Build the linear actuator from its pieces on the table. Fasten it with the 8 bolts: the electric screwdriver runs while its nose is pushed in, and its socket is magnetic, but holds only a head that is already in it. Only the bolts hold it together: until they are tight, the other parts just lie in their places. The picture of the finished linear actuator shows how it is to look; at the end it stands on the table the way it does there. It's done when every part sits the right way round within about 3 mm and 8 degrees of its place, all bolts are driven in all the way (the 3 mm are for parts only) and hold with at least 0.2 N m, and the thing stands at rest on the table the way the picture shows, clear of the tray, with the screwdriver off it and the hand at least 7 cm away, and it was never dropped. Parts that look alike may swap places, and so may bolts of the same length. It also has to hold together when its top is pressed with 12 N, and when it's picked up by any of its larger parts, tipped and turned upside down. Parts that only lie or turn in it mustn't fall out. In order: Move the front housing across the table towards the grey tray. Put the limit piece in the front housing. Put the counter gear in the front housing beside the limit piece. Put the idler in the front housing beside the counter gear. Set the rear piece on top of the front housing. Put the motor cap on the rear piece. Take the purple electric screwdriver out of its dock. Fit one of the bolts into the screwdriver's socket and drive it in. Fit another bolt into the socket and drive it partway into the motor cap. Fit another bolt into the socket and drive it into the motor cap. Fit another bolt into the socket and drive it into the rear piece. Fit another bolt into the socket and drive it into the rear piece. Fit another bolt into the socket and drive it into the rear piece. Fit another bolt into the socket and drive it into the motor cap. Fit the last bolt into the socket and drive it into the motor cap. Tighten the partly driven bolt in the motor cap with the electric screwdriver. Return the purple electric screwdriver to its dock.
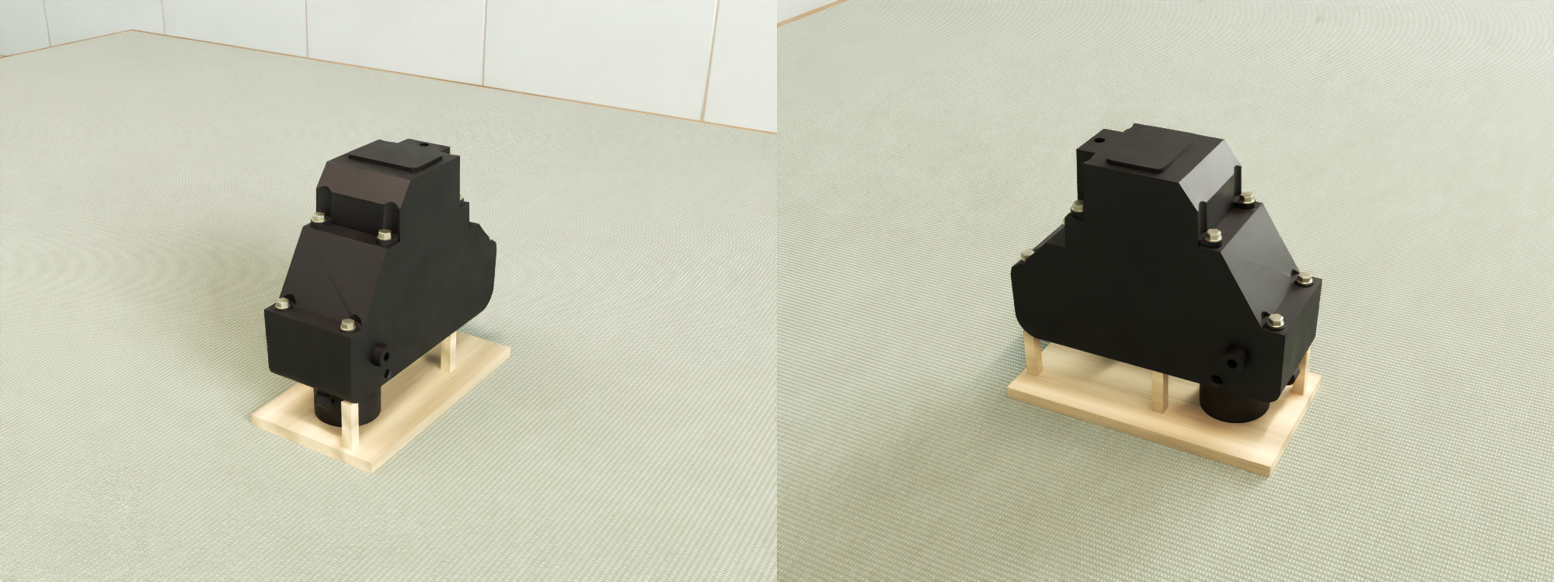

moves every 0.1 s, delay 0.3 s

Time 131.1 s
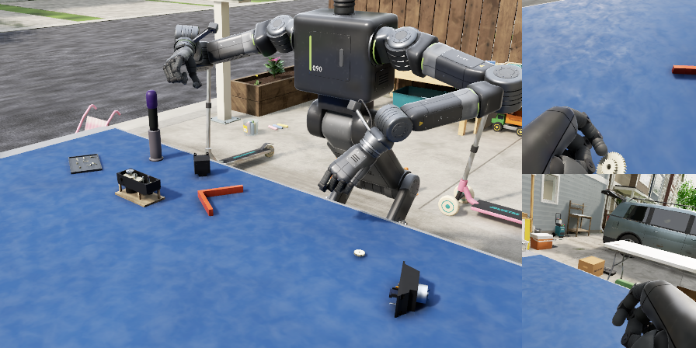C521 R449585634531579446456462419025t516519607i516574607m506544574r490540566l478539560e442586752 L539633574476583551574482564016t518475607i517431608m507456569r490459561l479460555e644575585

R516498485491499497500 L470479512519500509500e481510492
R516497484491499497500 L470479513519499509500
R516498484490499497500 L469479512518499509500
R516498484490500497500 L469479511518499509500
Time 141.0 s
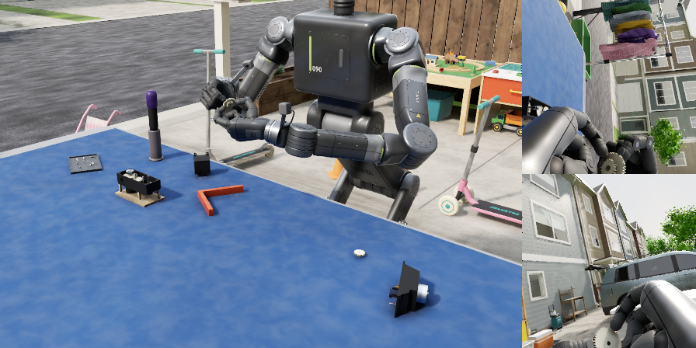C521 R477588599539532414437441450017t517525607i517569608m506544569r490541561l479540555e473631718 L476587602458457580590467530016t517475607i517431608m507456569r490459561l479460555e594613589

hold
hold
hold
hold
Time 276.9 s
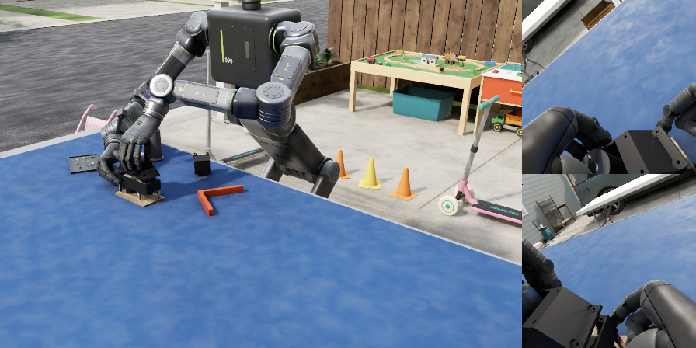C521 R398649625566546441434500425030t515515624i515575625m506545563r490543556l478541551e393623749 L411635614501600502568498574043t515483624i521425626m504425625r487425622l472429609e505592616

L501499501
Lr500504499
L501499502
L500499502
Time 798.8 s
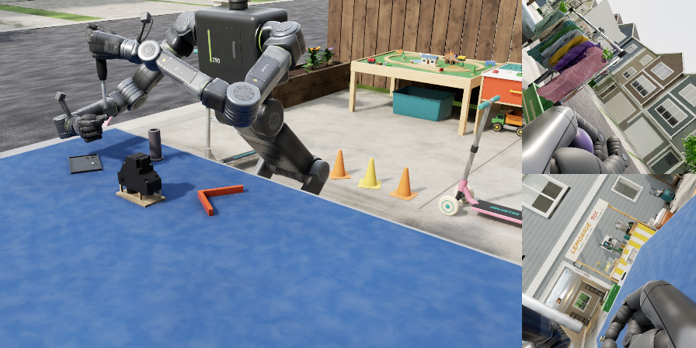C521 R380616664597476491490500400000t518541606i519554607m507543569r490541562l479540556e378620757 L372553676442487581579514559000t536437603i520464569m505465569r491469565l478469560e484594623

L519486482510485509500l501491489e497543542
R501499500 L518486483510485509500e494538545
L517487484510485509500e491533548
L516486485510485509500e490525546
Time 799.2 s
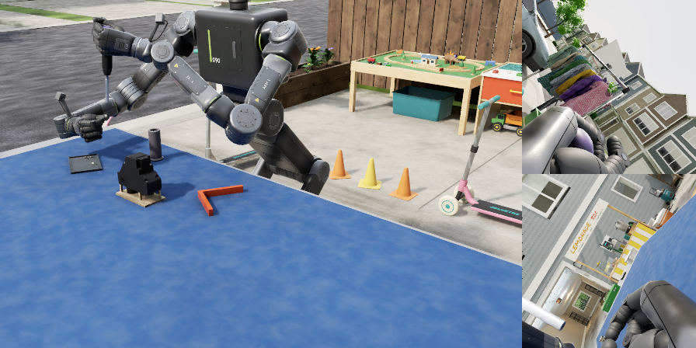C521 R380616664597476491490500400000t518541606i519554607m507543569r490541562l479540556e378620757 L377546669431471566565514575000t536437603i520464569m505465569r491469565l478469560e484612634

L514488486509487508500e491517537
L510490490506491506500e493509523
L506493494504495504500e495504512
hold
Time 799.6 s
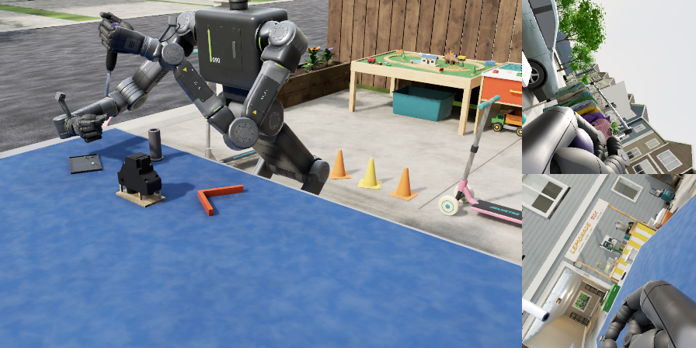C521 R380616664597476491490500400000t518541606i519554607m507543569r490541562l479540556e379620757 L383541661423455546547510588000t536437603i520464569m505465569r491469565l478468560e482625652

hold
L502498501
hold
Lm501490492
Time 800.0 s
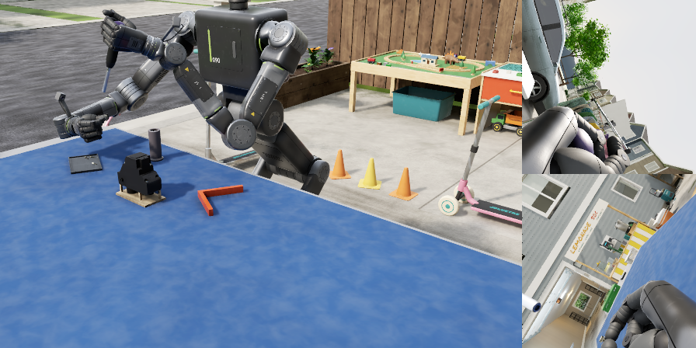C521 R380616663597476491490500400000t518541606i519554607m507543569r490541562l479540556e378620757 L385539659423449539541507591000t536437603i520464569m505465569r491469565l478468560e480627658

Li502491485
hold
hold
Lm500490492
hold
hold
Ll500492489
Li501491486
Lm499490492
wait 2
L499500502499500498500e499497495
Rt499500500 L495501505498500496500e499494489
L489504508496499493500e498488480
L484507511494499491500
Rt500501500 L479510514491500488500
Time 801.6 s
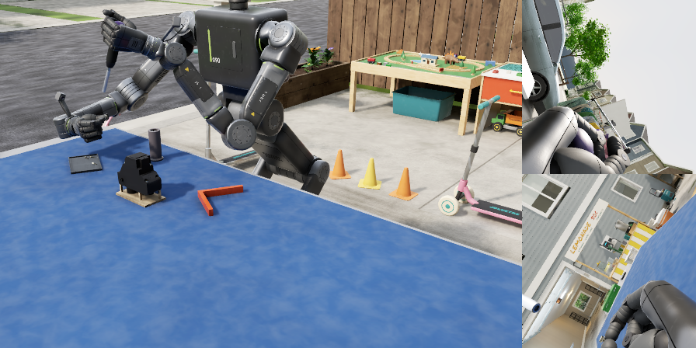C521 R380616664597476491490500400000t518541606i519554607m507543569r490541562l479540556e379620757 L385539659423450539541507591000t536437603i520464569m505465569r491469564l478469560e480627658

L475512518490501485500e488479480
L473512519489500484500
L472513519489500484500m500490492e483475485
L478514516491500487500l501491489
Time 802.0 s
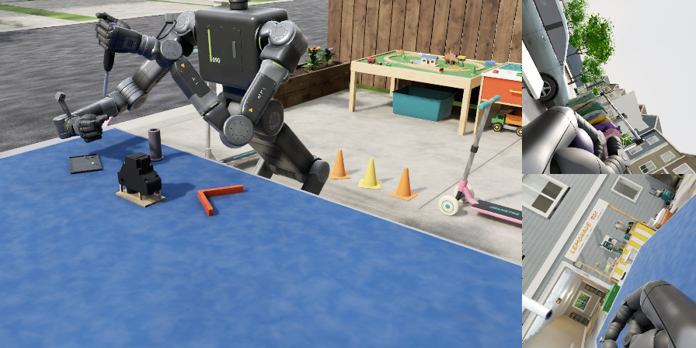C521 R380616664597476491490500400000t517541606i519554607m507543569r490541562l479540556e379620757 L378543663417463542542509590000t536437603i520464569m505465569r491469564l478469560e478622651

L485514511494500491500e492488494
L493513506497500495500
L499509502
L502505500499500498500
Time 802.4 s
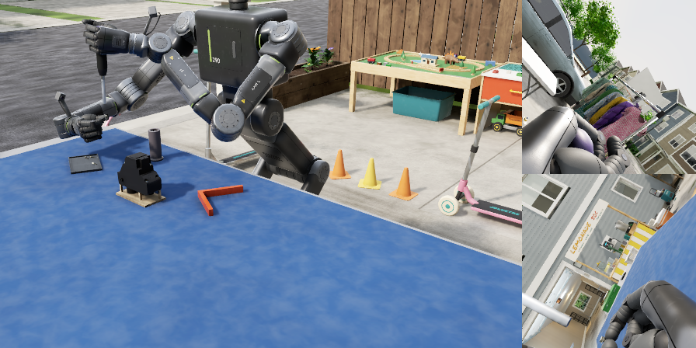C521 R380616664597476491490500400000t518541606i519554607m507543569r490541562l479540556e378620757 L367550671412486546544513589000t536437603i520464569m505465569r491469564l478469560e472614646

Lm501490492r499489491
hold
hold
hold
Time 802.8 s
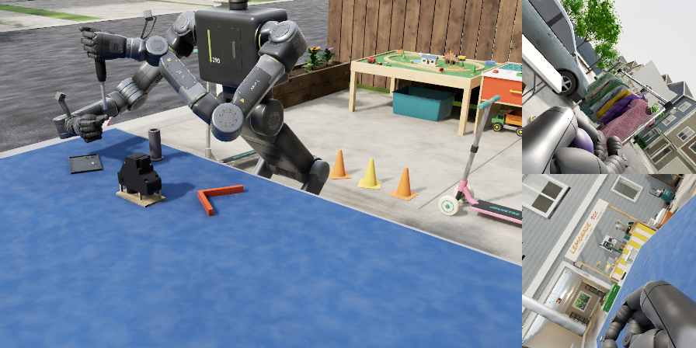C521 R380616664597476491490500400000t518541606i519554607m507543569r490541562l479540556e379620757 L364555672412491546545513589000t536437603i520464569m505465569r491469564l478468560e472614646

hold
hold
Lm500490492
hold
hold
Lm499490491
hold
Ll500492489
hold
Lm500490492
Lr499490490
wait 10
Li502490486l501491489
hold
hold
hold
hold
hold
hold
hold
hold
hold
Lm501490492
Rt501501500
Li501490486
Lm500490492
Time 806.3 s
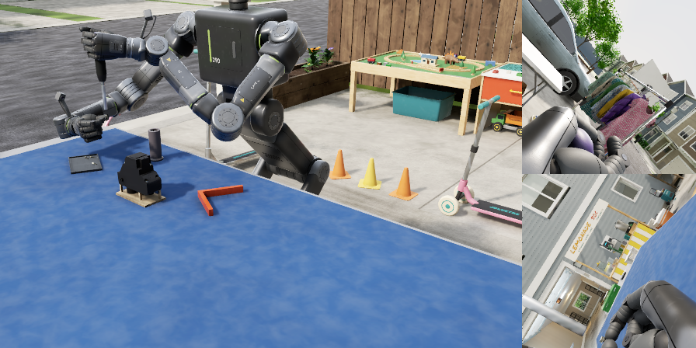C521 R380616664597476491490500400000t518541606i519554607m507543569r490541562l479540556e378620757 L364555672412491546545514588000t536437603i520464569m505465569r491469564l478468560e472614646

Ll500491489
Lr498489491
hold
hold
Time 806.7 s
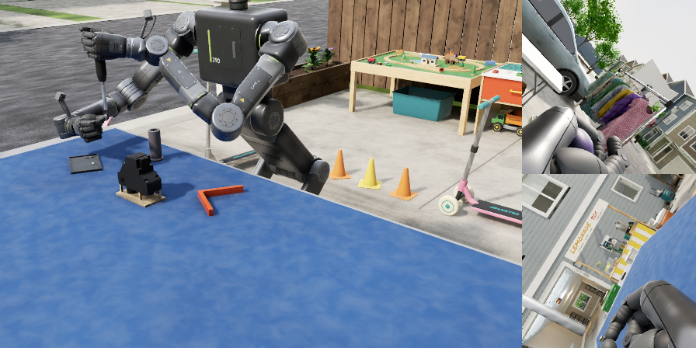C521 R380616664597476491490500400000t518541606i519554607m507543569r490541562l479540556e378620757 L364555672412491546545514588000t536437603i520464569m506465569r491469564l478468560e472614646

hold
hold
Lm499490492
Lr499490491
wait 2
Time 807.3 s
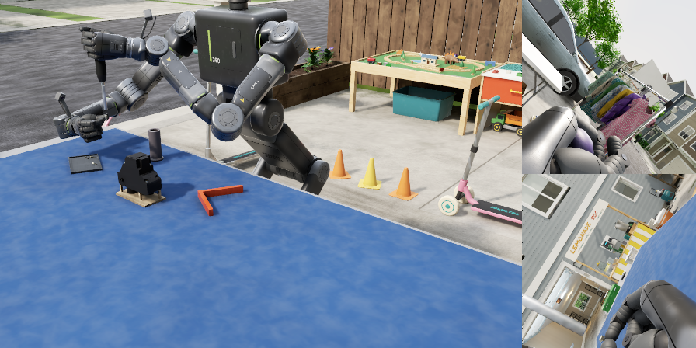C521 R380616664597476491490500400000t518541606i519554607m507543569r490541562l479540556e378620757 L364555672412491546545514588000t536437603i520464569m506465569r490469565l478468560e472614646

hold
hold
Rt500501499 Lm500490492l500492489
Lr500490490
Ri500499500
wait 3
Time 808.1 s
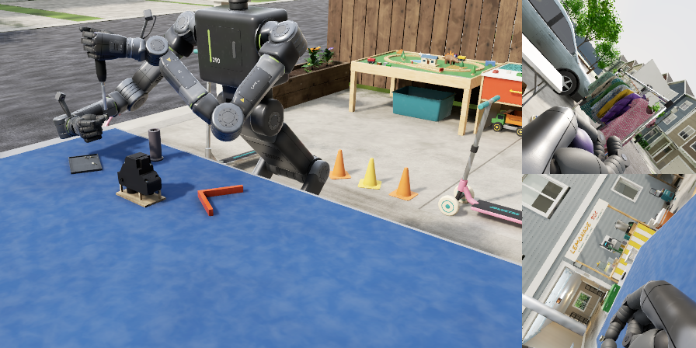C521 R380616664597476491490500400000t518541606i519554607m507543569r490541562l479540556e378620757 L364555672412491546545514588000t536437603i520464569m505465569r491469565l478468560e472614646

Lm501490492
hold
Li502490487
hold
Lr499490490
hold
hold
Lm499490491l501491489
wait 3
Lr498490491
hold
hold
Li501491486
hold
Lm500490492
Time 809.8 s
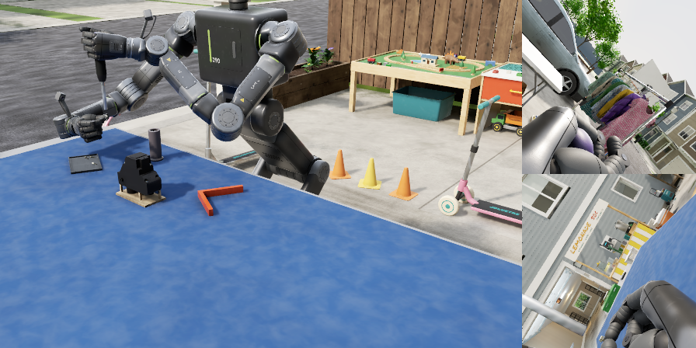C521 R380616664597476491490500400000t518541606i519554607m507543569r490541562l479540556e378620757 L364555672412491546545514588000t536437603i520464569m505465569r491469564l478468560e472614646

Lr499490490
Ll500492488
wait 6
Lr500489491
Lm501490492
hold
hold
Ll501491489
Lr499490490
Li502491486
Lm500490492
hold
Lm499490492
hold
Rt499501500 Lr498490490
hold
Rt499501499
Rt500501499
hold
hold
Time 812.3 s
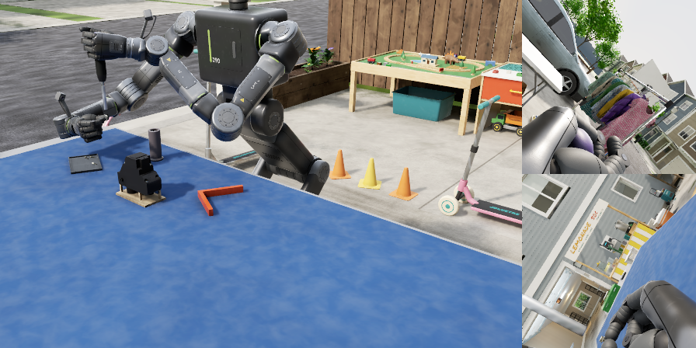C521 R380616664597476491490500400000t518541606i519554608m507543569r490541562l479540556e378620757 L364555672412491546545514588000t536437603i520464569m505465569r491469564l478468560e472614646

hold
hold
Lr499489491
hold
hold
Li501490486
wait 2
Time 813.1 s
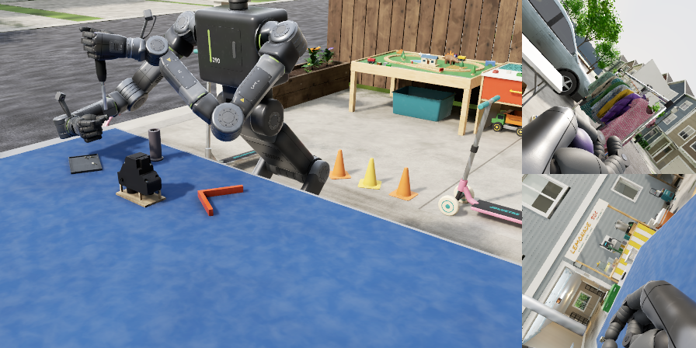C521 R380616664597476491490500400000t517541606i519554608m507543569r490541562l479540556e378620757 L364555672412491546545514588000t536437603i520464569m505465569r491469565l478468560e472614646

hold
hold
Lm501491491
hold
Ll500492489
Lr499490490
Lm500490492
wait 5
Lm499490492
hold
Rt501501499
hold
hold
hold
Lm500490492
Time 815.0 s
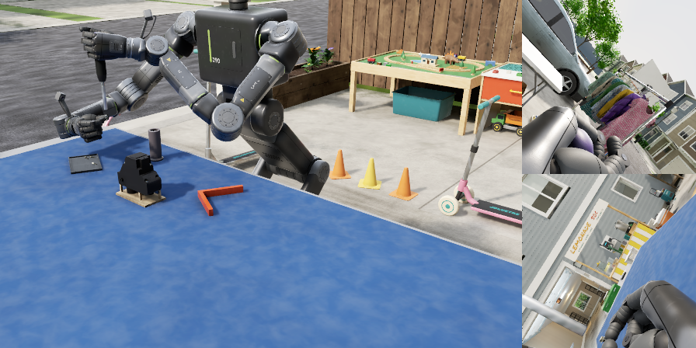C521 R380616664597476491490500400000t518541606i519554608m507543569r490541562l479540556e378620757 L364555672412491546545514588000t536437603i520464569m505465569r491469564l478468560e472614646

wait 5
Ll501491488
hold
hold
Lm501490492r500489491
Li502491486
hold
hold
hold
Lr499490490
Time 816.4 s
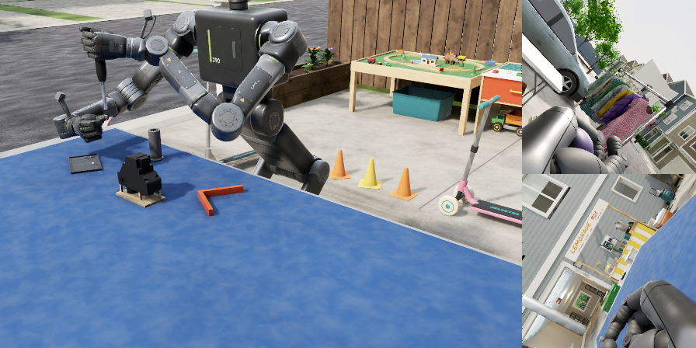C521 R380616664597476491490500400000t518541606i519554608m507543569r490541562l479540556e378620757 L364555672412491546545514588000t536437603i520464569m506465569r492469564l478468560e472614646

Lm499490492
hold
Lr498490490
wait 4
Rt500501500
Ll500492489
Li501491486
Lr499489491
hold
hold
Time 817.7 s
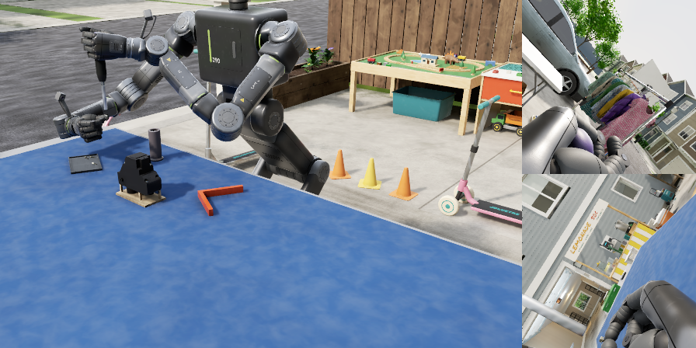C521 R380616664597476491490500400000t518541606i519554608m507543569r490541562l479540556e378620757 L364555672412491546545514588000t536437603i520464569m505465569r491469564l478468560e472614646

hold
hold
hold
hold
Lm501490491
hold
Ll501491489
hold
Lm500490492
hold
Lr499490490
hold
hold
hold
Lm499490492
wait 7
Lm500490492
hold
hold
hold
hold
hold
Ll500492489
hold
hold
hold
hold
hold
hold
Lm501490492
hold
hold
L503498500500501500500
L505499500501503501500
L507500498501505503500m500490492
L510502497502508504500
L512502497502509504500r499489491
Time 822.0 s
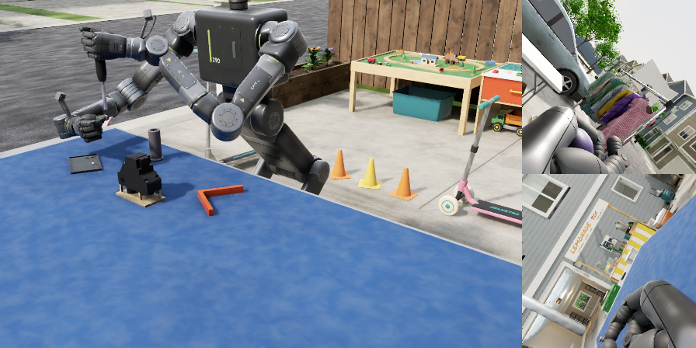C521 R380616664597476491490500400000t518541606i519554608m507543569r490541562l479540556e378620757 L365555672412491546545513588000t536437603i520464569m506465569r491469564l478468560e473614646

L513503497502510504500
L512502497502509504500m499490492
L510502498502508503500l501491489e514500489
L507500499501506502500e509499492
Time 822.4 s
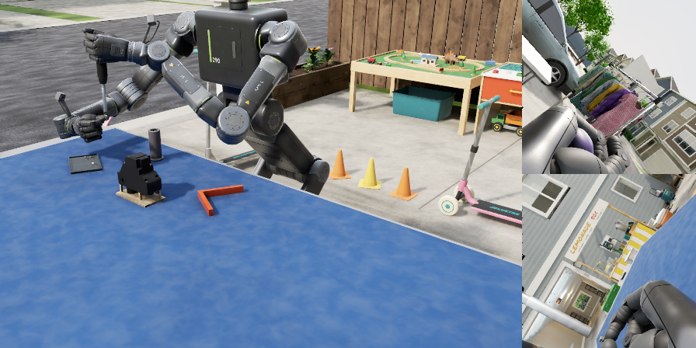C521 R380616664597476491490500400000t518541606i519554608m507543569r490541562l479540556e378620757 L368556672417485554552513584000t536437603i520464569m506465569r491469564l478468560e478616643

L504500500500503501500e505498495
Le502498497
hold
L502498500500500500500
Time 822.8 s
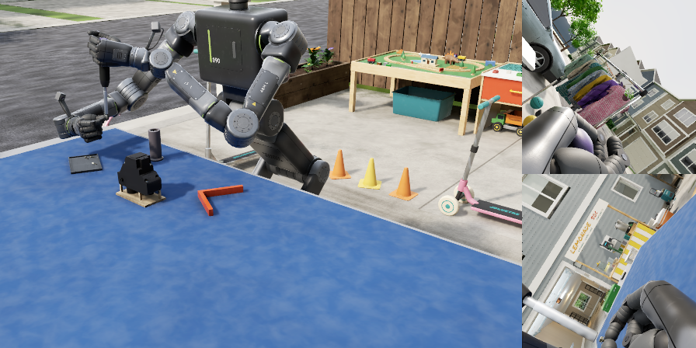C521 R380616663597476491490500400000t518541606i519554608m507543569r490541562l479540556e378620757 L371557671424480562560513578000t536437603i520464569m505465569r491469565l478468560e483616639

L502498500
hold
Lr499490490
hold
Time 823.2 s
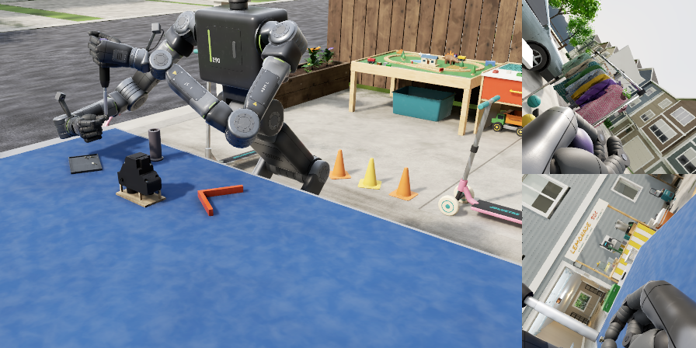C521 R380616664597476491490500400000t518541606i519554608m507543569r490541562l479540556e379620757 L372557671425479562561514578000t536437603i520464569m505465569r491469565l478468560e484616639

hold
hold
hold
Lm500491491
hold
hold
hold
hold
hold
Lm500490492
hold
hold
hold
hold
hold
Ll500492489
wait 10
Rt499501499
hold
hold
hold
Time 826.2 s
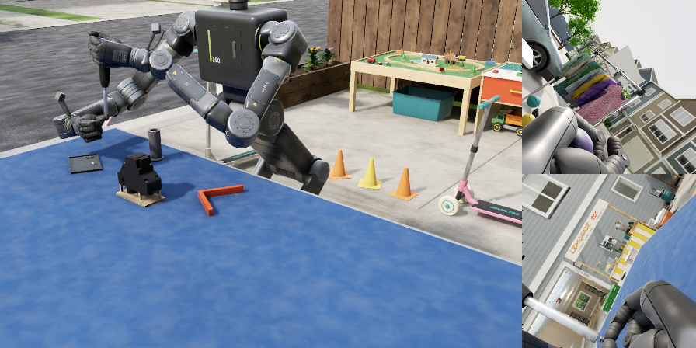C521 R380616664597476491490500400000t518541606i519554608m507543569r490541562l479540556e379620757 L372557671425479562561514578000t536437603i520464569m505465569r491469564l478468560e484616639

hold
Ll501491489
hold
hold
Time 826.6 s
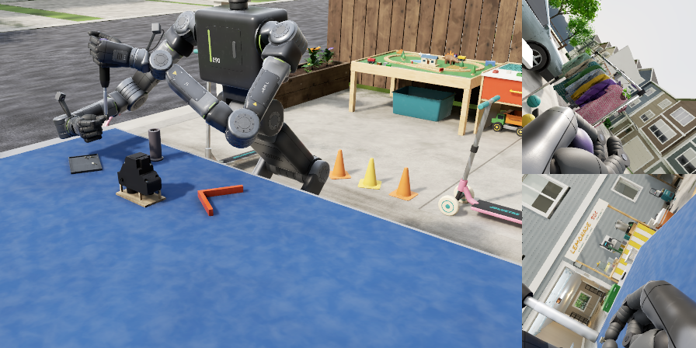C521 R380616664597476491490500400000t517541606i519554608m507543569r490541562l479540556e379620757 L372557671425479562561514578000t536437603i520464569m505465569r491469564l478468560e484616639

hold
hold
hold
Rt501501500
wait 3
Rt500501499
hold
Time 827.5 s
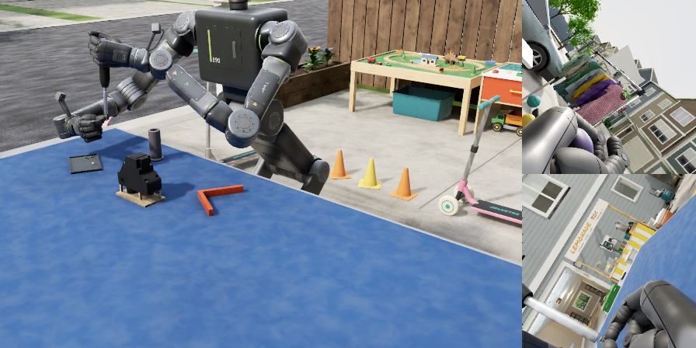C521 R380616664597476491490500400000t518541606i519554608m507543569r490541562l479540556e379620757 L372557671425479562561514578000t536437603i520464569m505465569r491469564l478468560e484616639

Lr499489491
hold
Lm500490492
Li502491486
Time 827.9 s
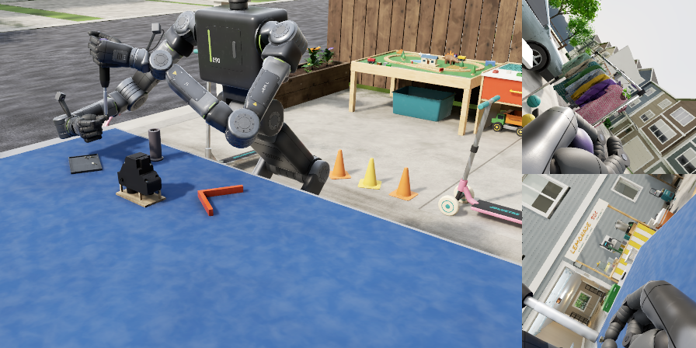C521 R380616664597476491490500400000t518541606i519554608m507543569r490541562l479540556e379620757 L372557671425479562561514578000t536437603i520464569m505465569r491469564l478468560e484616639

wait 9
Ll500492489
hold
hold
hold
Lr498490490
hold
Li501490486
hold
Lr499490490
hold
hold
hold
hold
hold
hold
hold
hold
Lr500489490
hold
hold
hold
Ll501491489
hold
Lr499490491
hold
hold
hold
Lr498490490
hold
hold
hold
hold
hold
hold
Lm499490492
R501498500500501500500
R501497501500503500500 Lr499489491
R501497501500504500500
R501497501499505500500 Lm500490492
R501498501499504500500
hold
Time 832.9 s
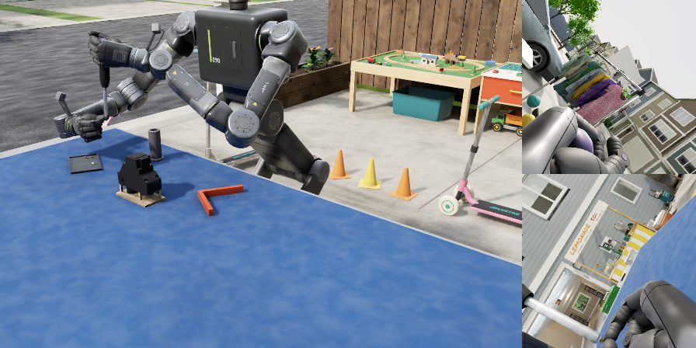C521 R380615663596476489489500401000t518541606i519554608m507543569r490541562l479540556e379620758 L372557671425479562561514578000t536437603i520464569m505465569r491469564l478468560e484616639

R501498500500499500500
R501498499501495500500
R502497499 Lr500490490
R501497500500501501500
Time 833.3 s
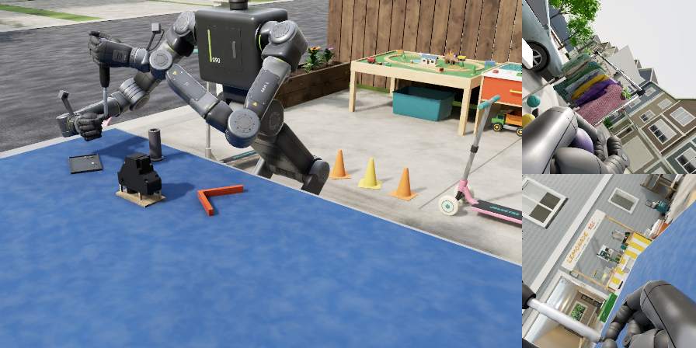C521 R380615664596476485484499401000t518541606i519554608m507543569r490541562l479540556e380621760 L372557671425479562561514578000t536437603i520464569m505465569r491469565l478468560e484616639

R502498501499507501500 Li502491486
R502498502499510501500 Lm500490492
Lr499490490
R502498500500499500500e502502496
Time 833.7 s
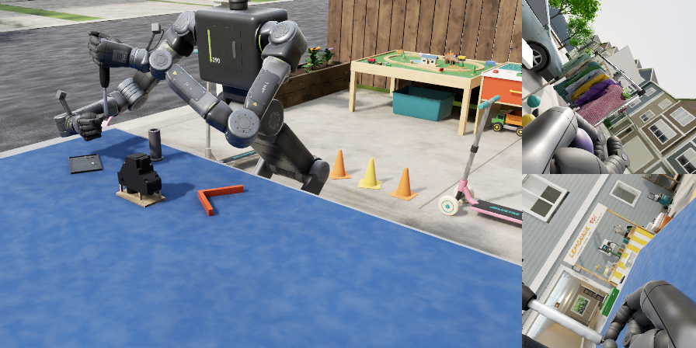C521 R380614663596476488487500401000t517541606i519554608m507543569r490541562l479540556e379621759 L372557671425479562561514578000t536437603i520464569m505465569r491469564l478468560e484616639

R501498499501493499500
R501499498501490499500
hold
R501500501500501501500 Ll500492488
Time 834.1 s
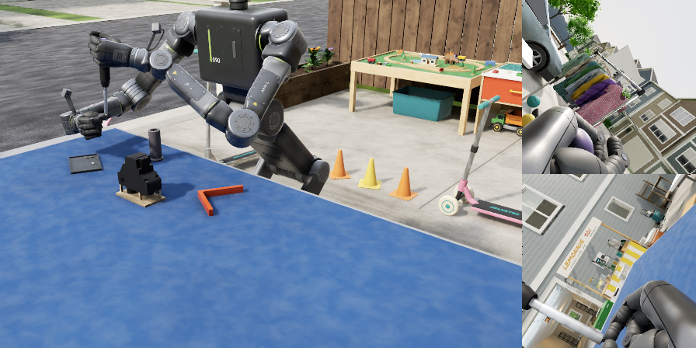C521 R380614664595477481480499402000t518541606i519554608m507543569r490541562l479540556e381623762 L372557671425479562561514578000t536437603i520464569m505465569r491469564l478468560e484616639

R501500502499507501500
R502499502499510501500
hold
R502498500500499500500 Lr498490491
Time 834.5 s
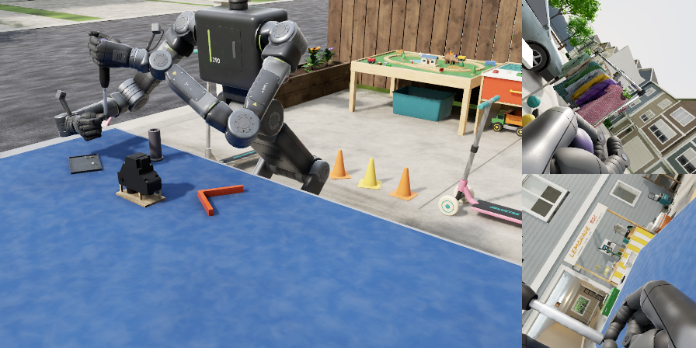C521 R380614663596476487487500401000t518541606i519554608m507543569r490541562l479540556e380621758 L372557671425479562561514578000t536437603i520464569m505465569r491469564l478468560e484616639

R501497498501492499500
R501497498501490499500
hold
R501498501500501501500
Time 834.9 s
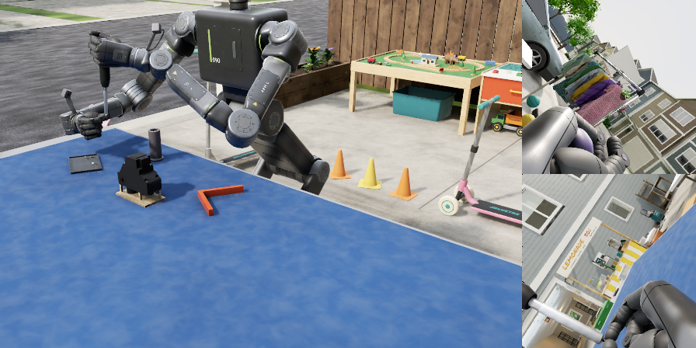C521 R380614664595477480480499402000t518541606i519554608m507543569r490541562l479540556e381623762 L372557671425479562561514578000t536437603i520464569m505465569r491469564l478469559e484616639

R501499502499505501500
R501500502
R501502501500502500500 Ll501491489
R501504500 Li501490486
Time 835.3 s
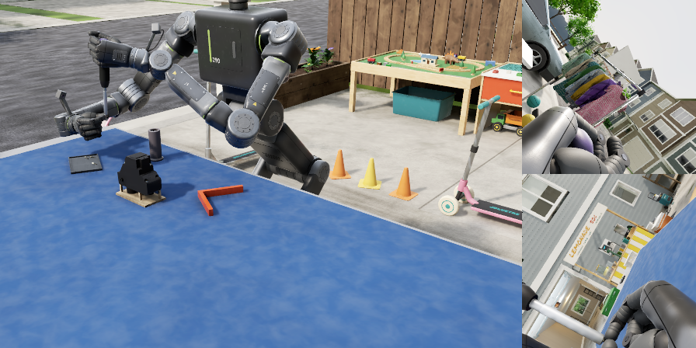C521 R380614663596476488487500401000t518541606i519554608m507543569r490541562l479540556e380622758 L372557671425479562561514578000t536437603i520464569m505465569r491469564l478469560e484616639

R501506500
R501506500 Lr499490490
R501504501
hold
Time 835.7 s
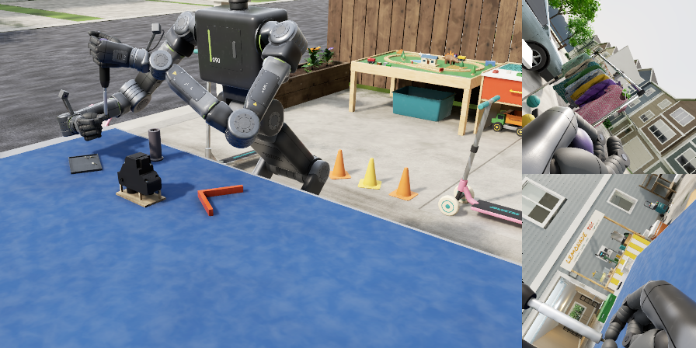C521 R380615664596476484483499401000t518541606i519554608m507543569r490541562l479540556e381623760 L372557671425478562561514578000t536437603i520464569m505465569r491469564l478468560e484617640

R501500500
hold
R502498500 Lr500489491
hold
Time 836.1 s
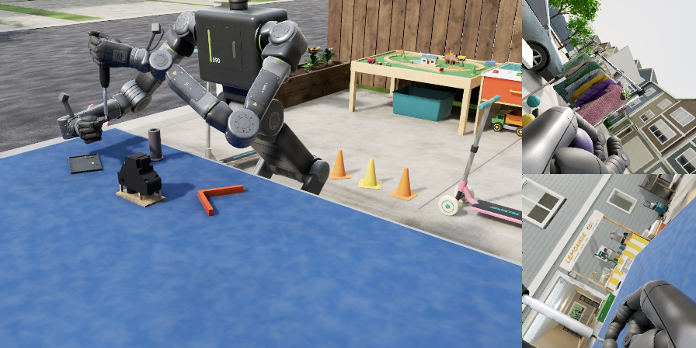C521 R380617664596476484483499401000t518541606i519554608m507543569r490541562l479540556e381623760 L372557671425479562561514578000t536437603i520464569m505465569r491469564l478468560e484617639

hold
hold
hold
Lr499490490
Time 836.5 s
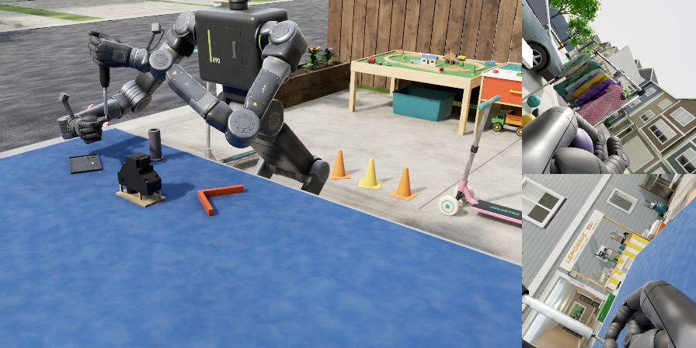C521 R380617664596476484483499401000t518541606i519554607m507543569r490541562l479540556e381623760 L372557671425479562561514578000t536437603i520464569m505465569r491469565l478468560e484616639

hold
Lm501491491
hold
hold
Lm500490492r498490491
hold
hold
hold
Ll500492489
Lm499490492
hold
hold
hold
hold
Lr499490490
hold
hold
Lm500490492
Lr500489491l501491489
hold
hold
hold
hold
Lr499490490
hold
hold
hold
Li502491486
hold
Lr498490491
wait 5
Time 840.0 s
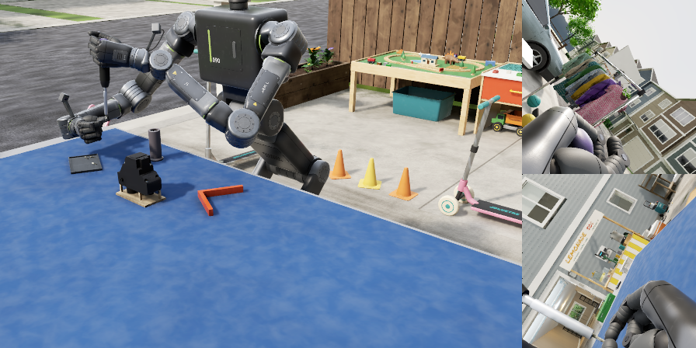C521 R380617664596476484483499401000t518541606i519554607m507543569r490541562l479540556e381623760 L372557671425479562561514578000t536437603i520464569m505465569r491469564l478468560e484616639

hold
hold
hold
Lr499490490
hold
hold
hold
Ll500491489
hold
Lm501490492
hold
hold
Li501490487
Lm500490492
Lr500489491
hold
Lm499490492
hold
Lr499490490
hold
hold
hold
hold
Li501491486r498490490
Lm500491491
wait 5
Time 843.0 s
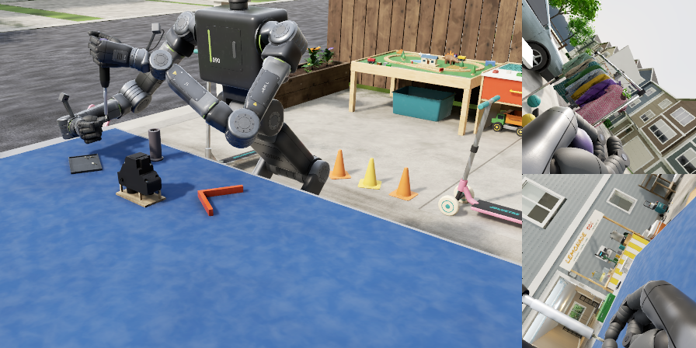C521 R380617664596476484483499401000t518541606i519554607m507543569r490541562l479540556e381623760 L372557671425479562561514578000t535437603i520464569m505465569r491469564l478468560e484616639

Lm500490492
hold
Lr499490491
hold
Li502491486
hold
hold
Lr500490490
hold
hold
hold
hold
hold
Lr499490491
hold
hold
hold
hold
hold
Lr498490491
hold
hold
Li501490486
hold
hold
Lr499490490
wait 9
Lr500490491
hold
hold
hold
hold
hold
hold
Lr499490490
hold
hold
hold
hold
hold
Lr498490491
hold
hold
Lm500490492
hold
hold
Lr499490490
hold
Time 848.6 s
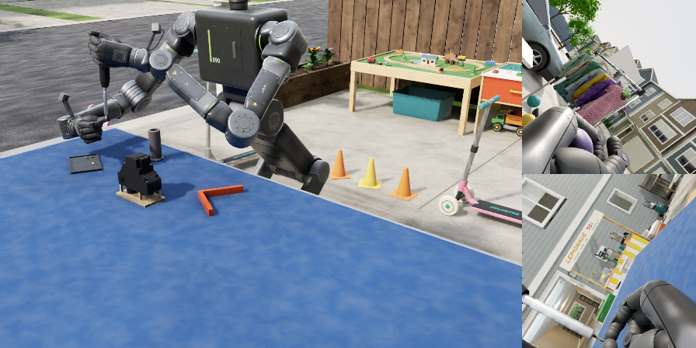C521 R380617664596476484483499401000t518541606i519554607m507543569r490541562l479540556e381623760 L372557671425479562561514578000t536437603i520464569m506465569r491469564l478468560e484617639

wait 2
Li502491486
hold
R499500501 L502497500
R496501501t500498500i500501500m500500502r500500502l500500502 L502496500
R495503501501501502500t500496500i500503500l500500503 L502493499r500490490
R497505500503504506500t500496501m499500502r500500502 L502491496499499500500
R503505498506506510500m499500502r500500502l500500502 L504492490499498499500
R512503496509508512500m500500502 L506497483499496498500
R518502495510509514500m500500502r500499501 L508503477499494498500
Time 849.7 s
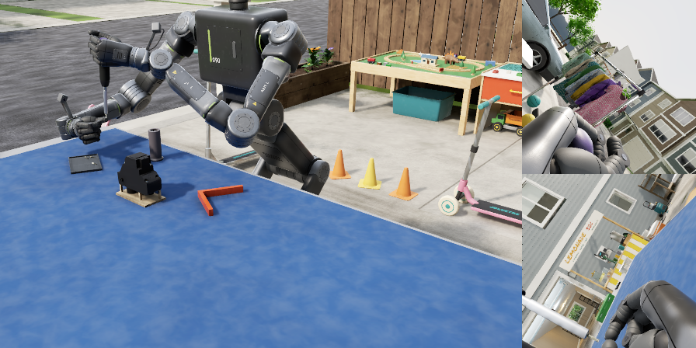C521 R378618664596477483483500401000t518540606i519555607m507543571r490541563l479540558e381623759 L372556671425479562561514578000t536437603i520464569m506465569r491469564l478468560e483616639

R520501495509510514500r500499501 L510508473499493498500
R520501494509510515500 L511510469498493498500r499490491
R520501494509510515500 L511510468498492498500e518502493
R521501494510510515500 L510511468498492497500
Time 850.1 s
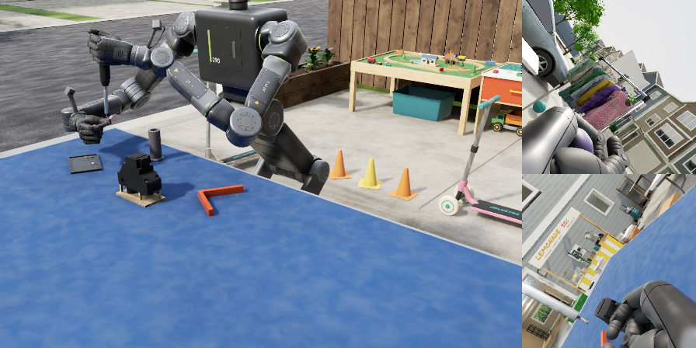C521 R381621662596494472473507404000t518537607i519557608m506543573r490541565l479539559e379621767 L373555665422480559557513581000t536437603i520464569m506465569r491469564l478468560e485615637

R521501494510510514500 L509511468499492497500m499490492
R521501493510509514500 L509510467499492498500
R520502493509509514500e479472502 L509510467499492498500e514502496
R521501494509509515500 L509510468498492497500
